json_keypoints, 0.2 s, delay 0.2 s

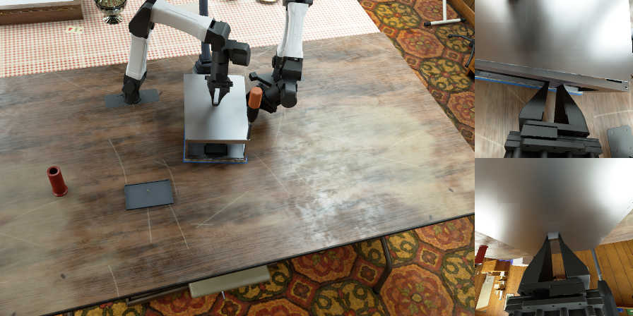R 275 -38 900, 48 -16 -86, 23 97 -5, 17. L 226 83 826, -17 -69 -71, -97 24 0, 16. Camera 1401 -410 2071, -58 25 -78, 29 95 9
{"right": {"points": [217.8, -19.5, 1003.9, 270.9, -56.6, 901.1, 279.5, -20.3, 899.3]}, "left": {"points": [245.8, 165.7, 911.1, 208.2, 87.6, 826.1, 243.0, 79.1, 826.1]}}

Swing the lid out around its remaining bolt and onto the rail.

{"right": {"points": [217.8, -19.5, 1003.9, 272.0, -51.7, 900.9, 278.3, -25.3, 899.5]}, "left": {"points": [245.6, 165.7, 911.2, 213.0, 86.4, 826.3, 237.9, 80.3, 826.3]}}
